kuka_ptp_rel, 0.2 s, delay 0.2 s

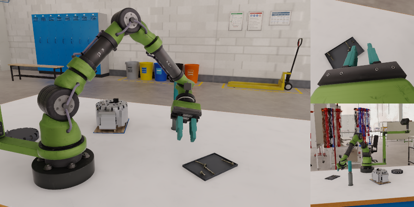R joints 29 41 -11 98 -64 95 -77, 186 -320 90, -78 -22 -59, -38 91 16, 32. Camera -504 -452 383, 91 31 -26, 33 -94 1

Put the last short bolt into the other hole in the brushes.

PTP_REL {A1 -0.50, A2 -0.86, A3 -0.96, A4 6.18, A5 -5.39, A6 -8.43, A7 4.89}
